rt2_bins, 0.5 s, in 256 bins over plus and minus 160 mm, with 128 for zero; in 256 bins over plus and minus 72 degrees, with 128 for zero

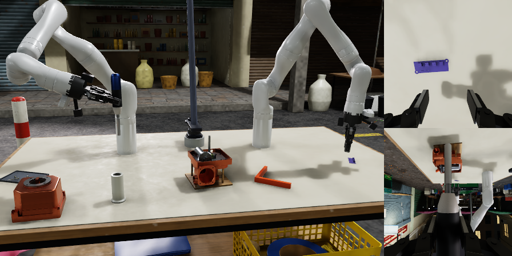R 438 -350 316, 1 94 -34, -100 1 0, 32. L 341 607 77, 0 -5 -100, 84 -54 3, 58. Camera 1592 -265 513, -96 15 -25, 16 99 0

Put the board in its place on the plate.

0 128 128 128 128 128 128 255 123 159 115 131 128 133 82
